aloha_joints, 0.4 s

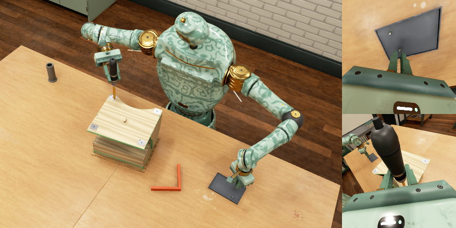R joints 82 79 -29 131 -92 67 -13, 481 -218 340, 58 68 -45, 76 -65 1, 31. L joints 103 74 -93 101 -125 103 -39, 500 432 34, -3 2 -100, -57 -82 0, 9. Torso joints 171. Camera 1436 442 1442, -61 -24 -75, -45 89 8
[1.798, 1.292, -1.627, 1.769, -2.182, 1.797, -0.685, 0.09, 1.438, 1.386, -0.505, 2.291, -1.604, 1.174, -0.218, 0.29, 0.171]

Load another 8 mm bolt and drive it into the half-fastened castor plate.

[1.798, 1.292, -1.627, 1.770, -2.182, 1.797, -0.685, 0.09, 1.419, 1.402, -0.502, 2.298, -1.589, 1.150, -0.222, 0.20, 0.171]
